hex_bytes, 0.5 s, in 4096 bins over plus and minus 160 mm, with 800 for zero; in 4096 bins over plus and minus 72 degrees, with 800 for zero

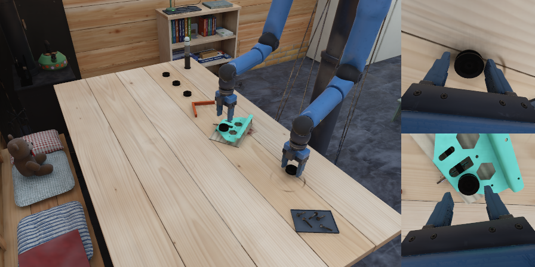R 120 784 1199, 0 100 -1, 68 0 -74, 58. L 388 870 925, 0 100 0, 62 0 -78, 64. Base. Camera 891, 0 60 80, 100 -1 0

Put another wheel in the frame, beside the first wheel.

8008008008008008006347FB7FD8208047F4800930800800800
